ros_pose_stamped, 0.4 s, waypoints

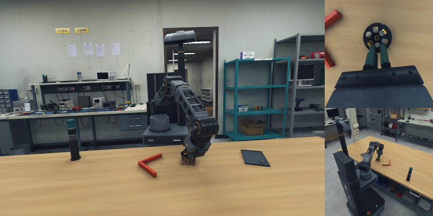R 486 192 54, -54 -23 -81, -40 92 1, 11. Base. Camera 1158 143 369, -98 -11 -15, -10 99 -4
pose: {position: {x: 0.4863, y: 0.1923, z: 0.0540}, orientation: {x: 0.197, y: -0.931, z: 0.060, w: 0.301}}
gripper: {position: 0.0109}
base: {forward: 0.0000, left: 0.0000, turn_left: 0.000}

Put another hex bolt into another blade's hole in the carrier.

gripper: {position: 0.0259}
base: {forward: 0.0002, left: 0.0000, turn_left: 0.000}
